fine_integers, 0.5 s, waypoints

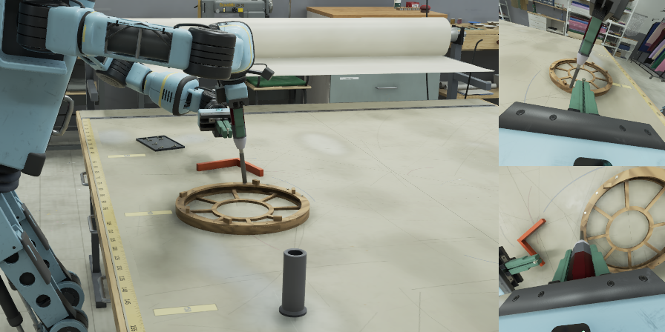R 494 -69 162, 15 6 -99, -8 -99 -7, 32. L 494 58 122, -2 -99 -14, -100 2 0, 2. Base. Camera 29 -1913 620, 25 93 -28, 97 -25 2
49411,-6865,16210,-30652,1332,-2234,3177,49443,5846,12201,13004,-13261,11275,159,0,0,0

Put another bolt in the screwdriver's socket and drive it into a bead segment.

45502,-8678,15324,-28773,1313,-5821,0,49463,5825,12170,13011,-13260,11269,4,2,1,0
